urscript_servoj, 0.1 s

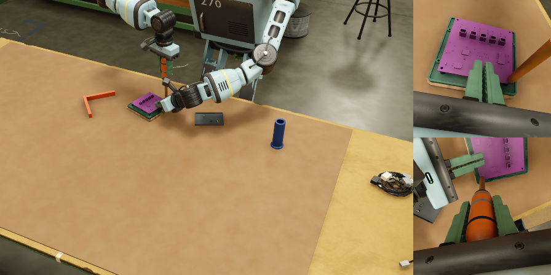R joints 105 28 -91 105 -96 88 94, 452 -92 175, 0 0 -100, -30 -96 0, 31. L joints 76 6 -76 53 -65 58 -86, 494 -105 43, -25 -80 -55, -95 30 0, 3. Torso joints 453. Base. Camera 1856 671 1161, -71 -30 -64, -40 92 2
servoj([1.8321, 0.4944, -1.5867, 1.8314, -1.6777, 1.5341, 1.6399]) # right
rq_move(184) # right
servoj([1.3267, 0.1035, -1.3321, 0.9219, -1.1262, 1.0191, -1.5013]) # left
rq_move(248) # left
set_torso([0.453])
set_base([0.000, 0.000, 0.0000])

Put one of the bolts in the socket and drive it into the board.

servoj([1.8258, 0.4959, -1.5887, 1.8285, -1.6814, 1.5259, 1.6362]) # right
rq_move(255) # right
servoj([1.3269, 0.0967, -1.3366, 0.9059, -1.1317, 1.0212, -1.5045]) # left
rq_move(240) # left
set_torso([0.452])
